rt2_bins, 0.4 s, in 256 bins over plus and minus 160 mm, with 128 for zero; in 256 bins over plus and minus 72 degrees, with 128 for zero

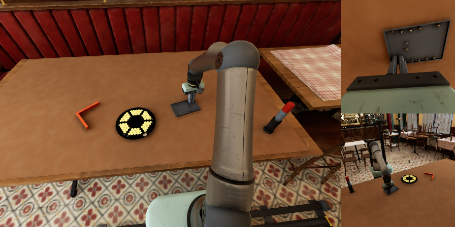R 622 -53 15, 0 0 -100, -19 98 0, 6. Base. Camera 9 141 652, 63 -7 -77, -12 -99 0

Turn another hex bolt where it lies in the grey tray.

0 128 128 133 128 128 126 240 128 128 128
